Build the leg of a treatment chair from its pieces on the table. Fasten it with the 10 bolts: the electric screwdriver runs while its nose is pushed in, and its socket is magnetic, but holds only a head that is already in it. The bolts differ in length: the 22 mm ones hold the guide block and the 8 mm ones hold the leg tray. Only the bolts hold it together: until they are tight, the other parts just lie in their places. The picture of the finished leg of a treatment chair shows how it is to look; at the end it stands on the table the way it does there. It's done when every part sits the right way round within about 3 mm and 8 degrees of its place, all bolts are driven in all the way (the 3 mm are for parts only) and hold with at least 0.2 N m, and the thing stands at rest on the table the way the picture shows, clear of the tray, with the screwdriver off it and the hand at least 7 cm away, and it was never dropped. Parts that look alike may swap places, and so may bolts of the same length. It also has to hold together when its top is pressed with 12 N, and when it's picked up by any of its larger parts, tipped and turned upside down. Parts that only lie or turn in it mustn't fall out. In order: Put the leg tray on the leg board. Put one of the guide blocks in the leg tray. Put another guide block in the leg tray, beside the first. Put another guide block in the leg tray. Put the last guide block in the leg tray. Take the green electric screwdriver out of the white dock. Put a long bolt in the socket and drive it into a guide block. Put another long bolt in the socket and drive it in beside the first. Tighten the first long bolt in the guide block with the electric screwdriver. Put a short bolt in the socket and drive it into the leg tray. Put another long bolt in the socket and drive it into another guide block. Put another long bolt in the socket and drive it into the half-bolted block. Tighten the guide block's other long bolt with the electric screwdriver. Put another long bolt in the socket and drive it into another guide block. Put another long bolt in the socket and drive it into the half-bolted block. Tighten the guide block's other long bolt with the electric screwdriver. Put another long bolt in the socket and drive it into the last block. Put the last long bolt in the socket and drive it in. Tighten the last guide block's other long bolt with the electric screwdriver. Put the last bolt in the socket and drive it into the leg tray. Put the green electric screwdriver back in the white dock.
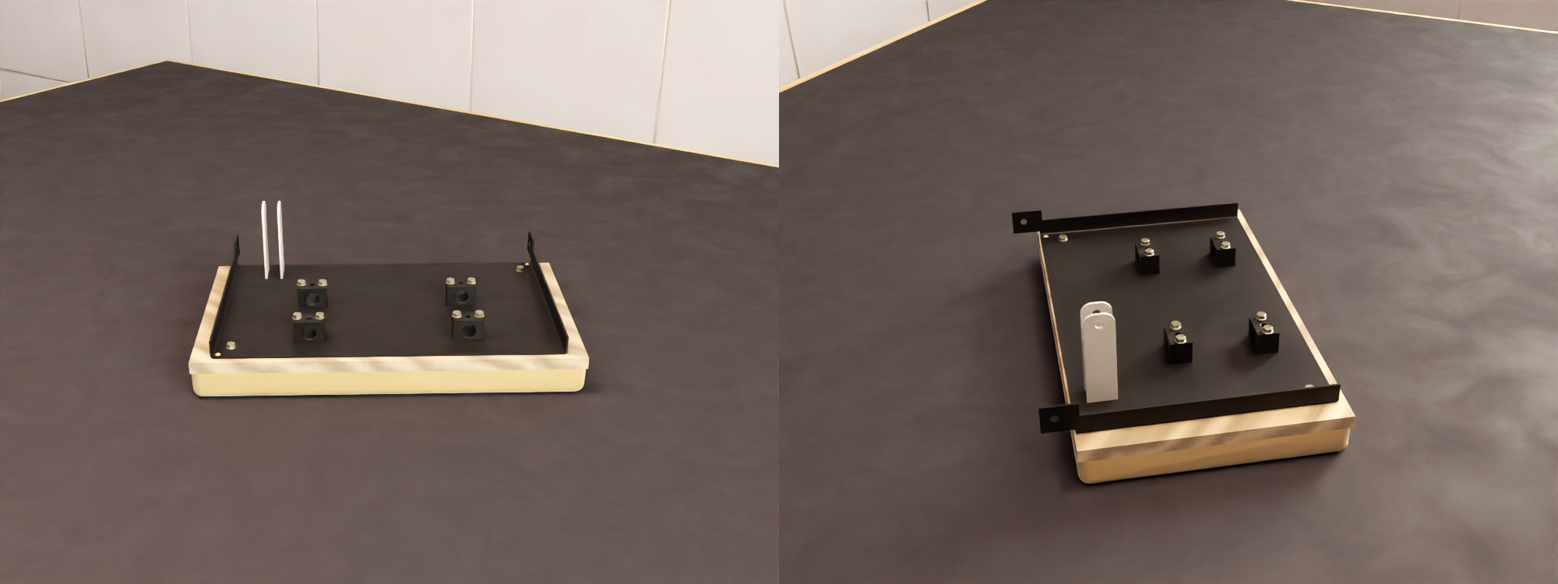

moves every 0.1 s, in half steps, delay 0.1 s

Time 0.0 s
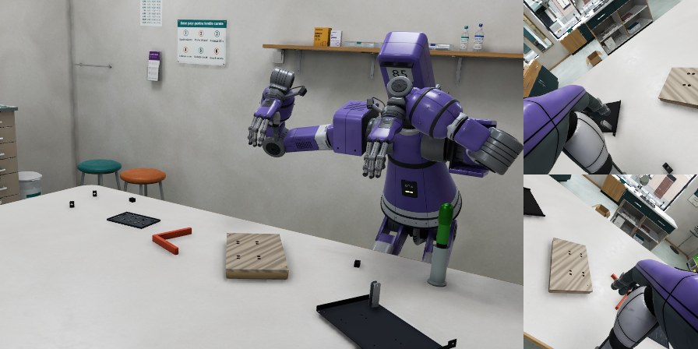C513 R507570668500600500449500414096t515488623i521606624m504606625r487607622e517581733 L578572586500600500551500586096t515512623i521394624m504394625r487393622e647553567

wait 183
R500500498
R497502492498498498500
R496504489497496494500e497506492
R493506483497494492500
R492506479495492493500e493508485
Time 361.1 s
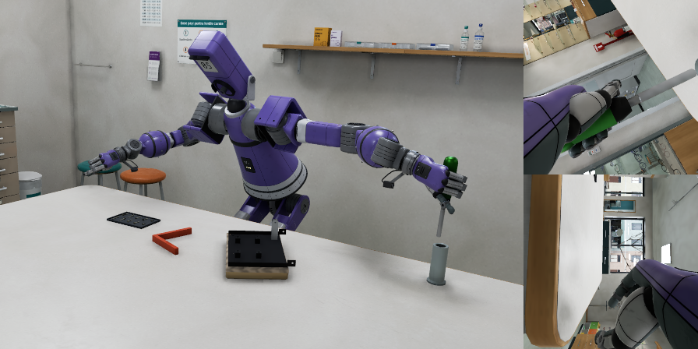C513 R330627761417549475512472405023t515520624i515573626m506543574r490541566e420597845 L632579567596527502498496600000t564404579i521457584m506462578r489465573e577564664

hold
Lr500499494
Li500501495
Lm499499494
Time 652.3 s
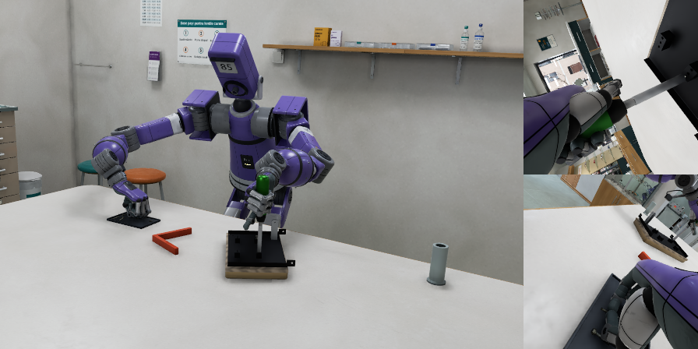C513 R402641665506600498593494464000t518540605i519552607m506544565r490542559e372588744 L511601564550532420586491550000t565405579i521470572m505472560r489475555e549590675

R500488500
Rr500499501
Rm500500501
hold
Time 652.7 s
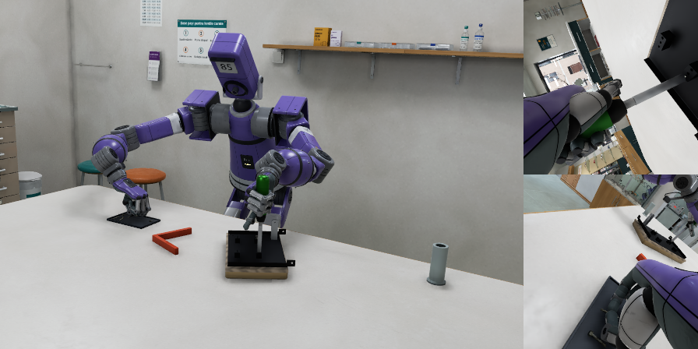C513 R402639665506600497593494464000t518540606i519552607m506544567r490541560e372587744 L511601564550532420586491550000t565405579i521470572m505472560r489475555e549590675

Rm500500501r500500501
hold
Rm500500501
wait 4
R502494500 L500500500
R502490498 L500494500
R500486498 L500486500
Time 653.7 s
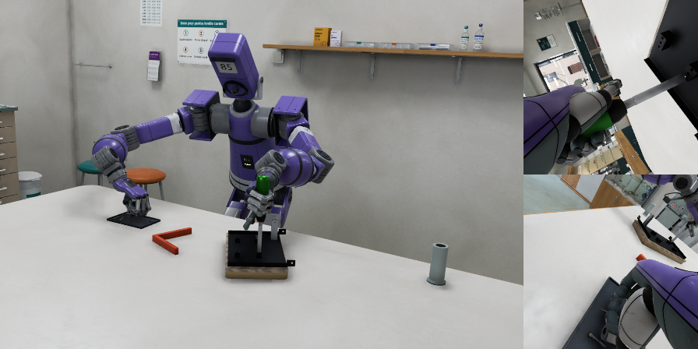C513 R402638665506600497593494464000t518540606i519552607m506544568r490541560e372587744 L511601564550533420586491550000t565405579i521470572m505472560r489475555e549590674

R502484498500498502500 L500476500
R506472499499496504500 L498464500500500502500
R512464498497492505500 L496462503503502506500
R513460496495490505500 L491456510504510513500
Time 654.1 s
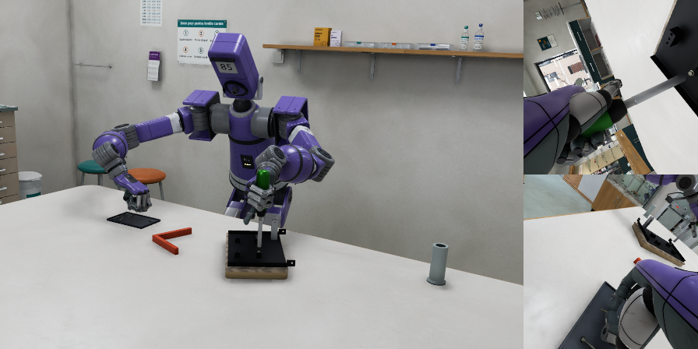C513 R403633664503600497594496467000t518540606i519552607m506544568r490541560e372585743 L511595564550533420586492550000t565405579i521470572m505472560r489475555e549588674

R515460493495490507500 L483452519508520521500
R523460490493486509500 L472458529511528531500
R530462487491482510500 L459464535514534536500
R536464486490478512500e510478476 L448476539517536540500
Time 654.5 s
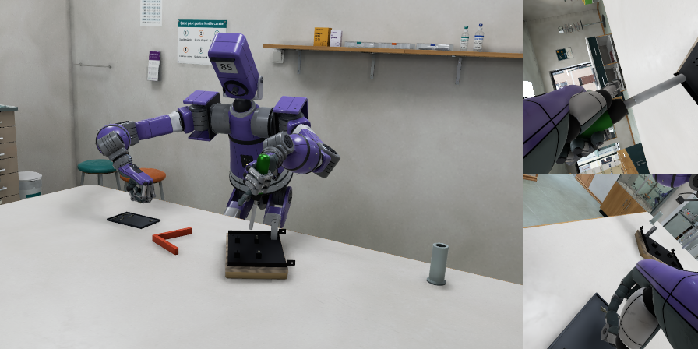C513 R408625662498600492597500476000t518540606i519552607m506544568r490541560e373581740 L505587569528546416594506534000t565405579i521470572m505472560r489475555e555585675

R536468486488478512500 L440484541519536539500
R542474483486478513500 L432490542521536537500
R545480480486476513500 L426496543522536535500
R545484478486474513500 L418506544526536534500
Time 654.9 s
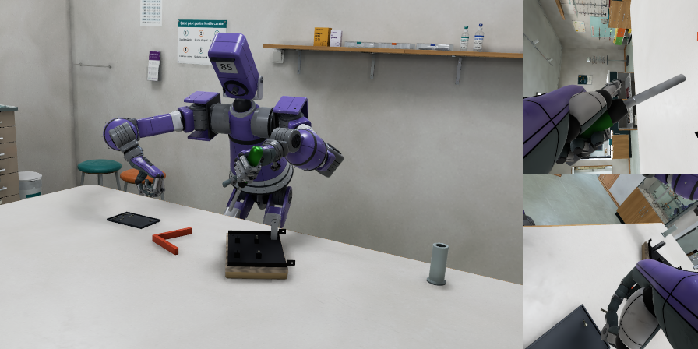C513 R416620658491598482599508492000t518540606i519552607m506544568r490541560e375578735 L490586578493560420596527512000t565405579i521470572m505472560r489475555e556585675

R543484476484474513500t499501500 L416514543528536532500
R543488478484476511500 L412518541529534528500
R547492478483476509500e520490474 L406520542529534528500
R545498476483478509500t500501500 L408526544528532524500
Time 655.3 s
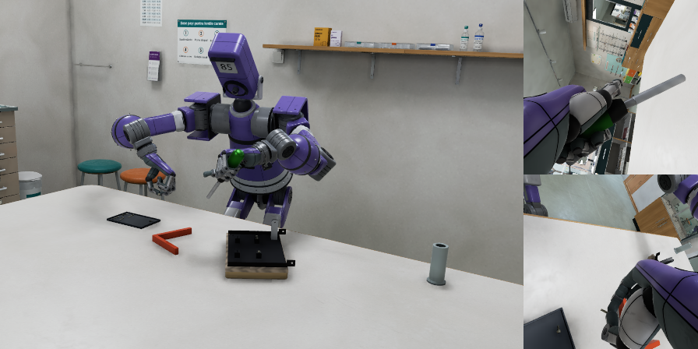C513 R425617653488594469598516508000t517540606i519552607m506544568r490541560e380577729 L471589587463570439589545497000t565405579i521470572m505472560r489475555e547589673

R542498473483478509500 L410530546528530522500
R536498476487480506500 L411536548529528517500
R527496479489486504500 L415538547527526516500
R525498481490488504500i500498499 L417546549524524512500e443512500
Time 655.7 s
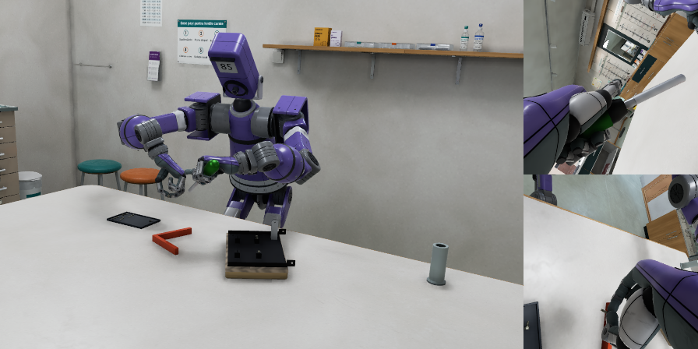C513 R432616647488590459596522519000t517540606i519553608m506544568r490541560e384576724 L452597598443573463581558490000t565405579i521470572m505472560r489475555e534592673

R526498483490488504500 L429550547522520508500
R520498486 L448548541517516505500
R511498492 L467542534511510504500
R505500495498498500500 L484530523
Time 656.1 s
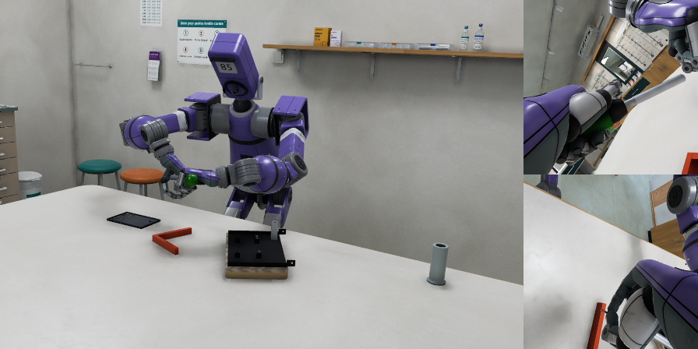C513 R436616644488588454594524524000t517540606i519552608m506544568r490541560e387576721 L441607607436574478577563488000t565405579i521470572m505472560r489475555e526596674

R505500495 L492516514
L499506504
hold
R500498500
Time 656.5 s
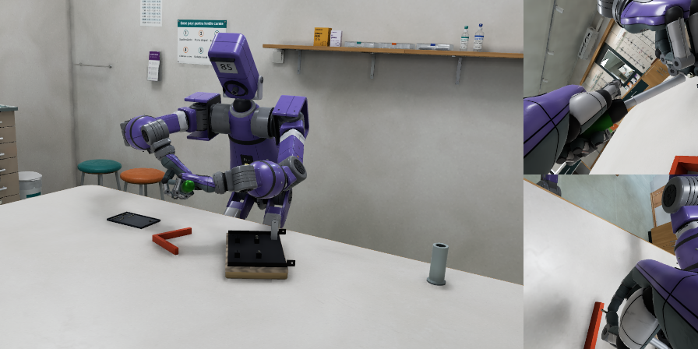C513 R436616643489588454594525524000t517540606i519552608m506544568r490541560e387576721 L440609609436573479576563488000t565405579i521470572m505472560r489475555e527598675

hold
hold
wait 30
R500498500505500503500t501504498i501495497
R503496495513498506500t501508496i502492495m500500499
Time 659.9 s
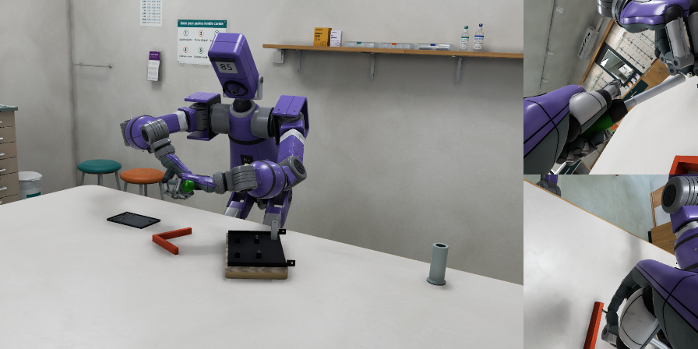C513 R436616643489588454594525524000t517540606i519552608m506544568r490541560e388576720 L440609609436573479576563488000t565405579i521470572m505472560r489475555e527598675

R507494491517498507500t501511494i502489493m500500498r500501498
R508494488518498509500m500500497r500501497
R506494489513498506500m500500497
R504494489r500501498
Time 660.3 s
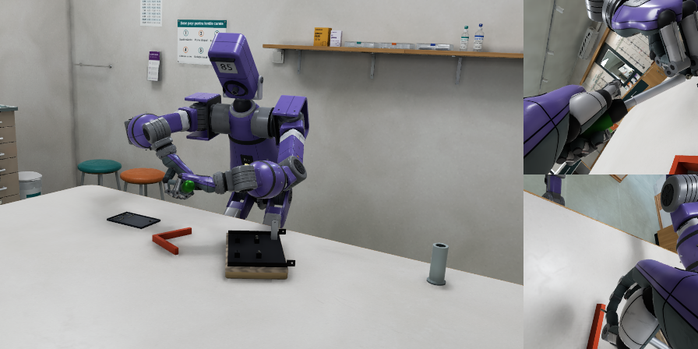C513 R437615642485592464592527529000t517540606i520552608m506544565r490542558e395573714 L440609609436573479576563488000t565405579i521470572m505472560r489475555e527598675

R505496491t502511494m500501498r500501498
R505494491
R504492489
R504492487
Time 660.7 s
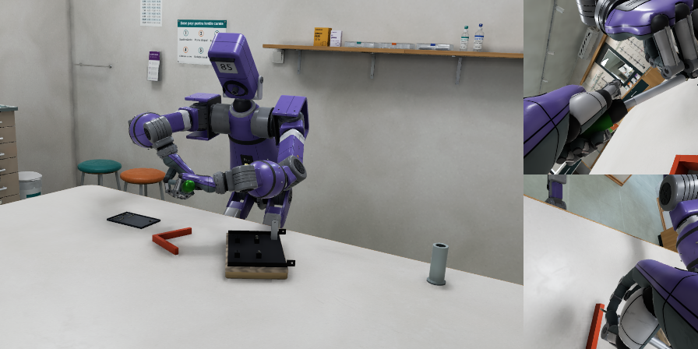C513 R438614640484593466592526529000t519540606i520552608m506545563r490543556e397572712 L440609609436573479576564488000t565405579i521470572m505472560r489475555e526598675

R506492487 L499500504
R506492487
R506492487498500500500t499511493
R506492487
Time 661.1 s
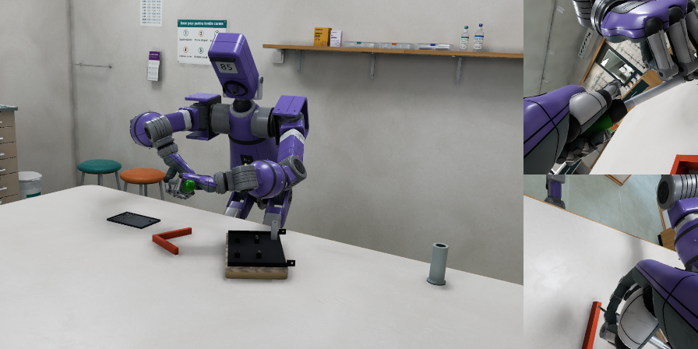C513 R438614639484593466592526530000t520540607i520552608m506545563r490543556e399571711 L440609608435573479576564488000t565405579i521470572m505472560r489475555e527597675

R504492489
hold
R501494496
R500498502
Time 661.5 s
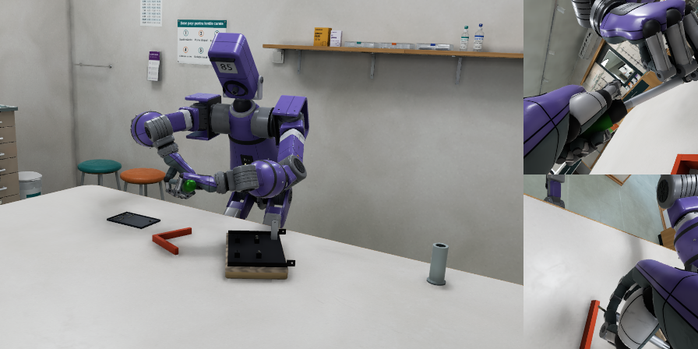C513 R439613638484593466592527530000t520540607i520552608m506545563r490543556e399571711 L441608608435573479576564488000t565405579i521470572m505472560r489475555e526597675

R499500504
R499502506
R499500504
R500498502
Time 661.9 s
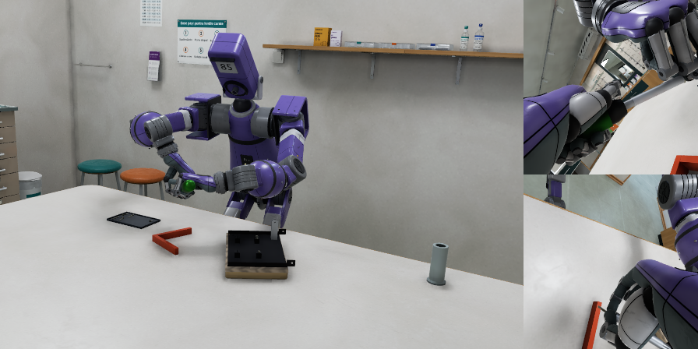C513 R438614640484593465592527529000t520540607i520552608m506545563r490543556e397572712 L440609609435573479576564488000t565405579i521470572m505472560r489475555e526598675

hold
hold
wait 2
Rt498510494
hold
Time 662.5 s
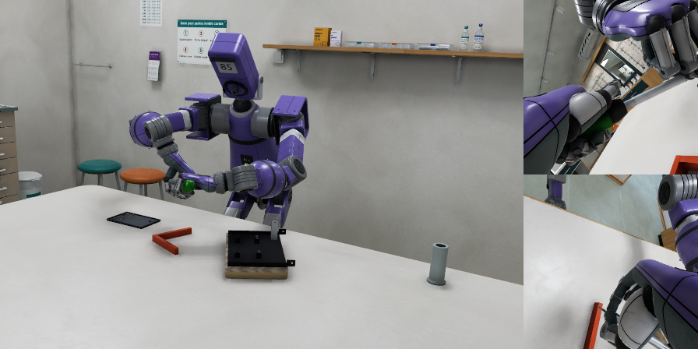C513 R438614640484593466592527529000t520540606i520552608m506545563r490543556e397572712 L440609609435573479576564488000t565405579i521470572m505472560r489475555e526598675

Ri501490493
R500500502t498507496i501492495
R499502506t497505497i500494496
R496504511t498504497i501495496e487496508
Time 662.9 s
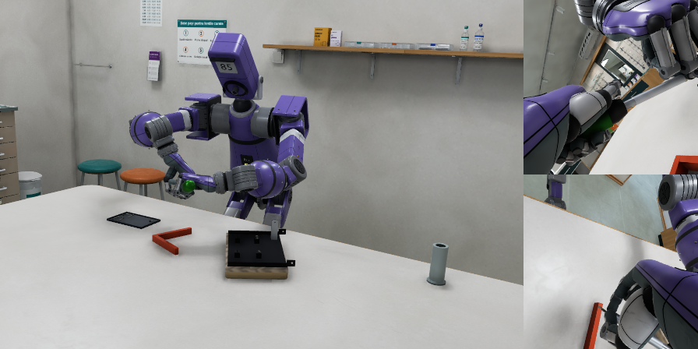C513 R438614640484592465592527529000t519540607i519552608m506545563r490543556e397572713 L440609609435573479576564488000t565405579i521470572m505472560r489475555e527598675

R496504511t498503498i501496497
R497502509t499503498
Ri500497498m500500501r500499501
R500500502t500502498m500499502r500499502
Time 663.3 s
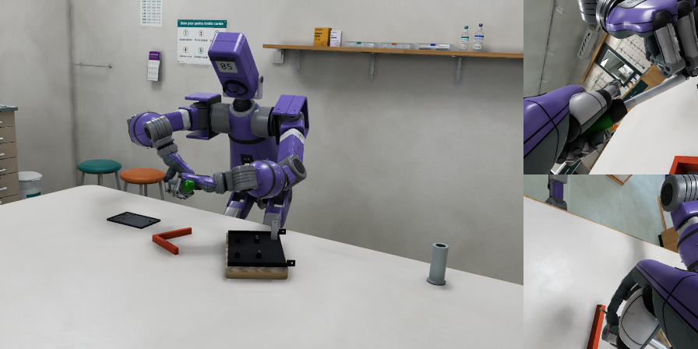C513 R438615642484592465592527529000t517540606i519552608m506545563r490543556e395572714 L440609609436573479576563488000t565405579i521470572m505472560r489475555e526598675

hold
Rt500502499i500498499m500499502r500499502
Rm500500502r500499502
Rm500500502
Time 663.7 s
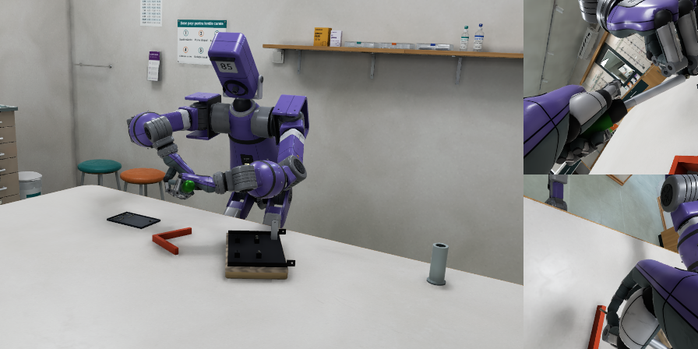C513 R438615642484592465592527529000t516539606i519552608m506544566r490542559e395572714 L440609609436573479576563488000t565405579i521470572m505472560r489475555e527598675

Rm500500502r500500501
Rr500500501
hold
Rm500500501
R500500500
hold
Rt501502499
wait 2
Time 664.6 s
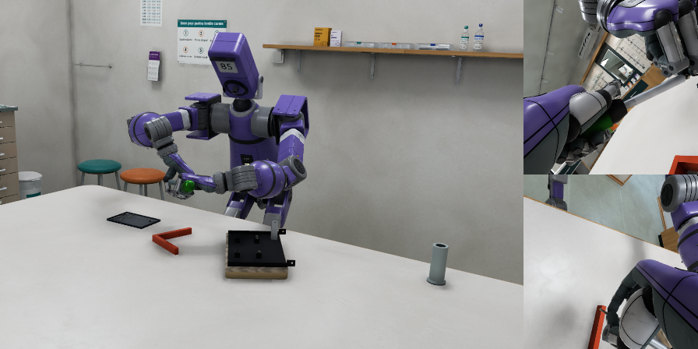C513 R438615642484592465592527529000t517539606i519552608m506544568r490541560e395572714 L440609609436573479576563488000t565405579i521470572m505472560r489475555e527598675

hold
hold
hold
Rr500500501
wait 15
R502500498t501506497i501496498
